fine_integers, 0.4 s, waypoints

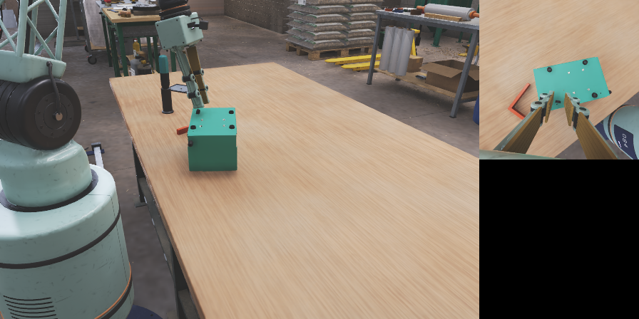R 445 -273 172, -8 -24 -97, -96 27 1, 29. Base. Camera -652 -447 538, 89 4 -46, 5 -100 0
44549,-27260,17229,17674,-23283,2208,2943,0,0,0

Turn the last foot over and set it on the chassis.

44409,-28069,16941,19427,-25573,-901,2947,-1,1,-1
